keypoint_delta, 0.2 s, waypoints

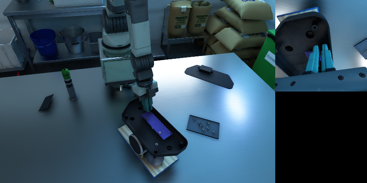R 54 620 544, 14 97 -19, 81 -1 58, 8. Camera 1517, 1 69 72, 100 -2 0

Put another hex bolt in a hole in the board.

R499502500507500505494500496
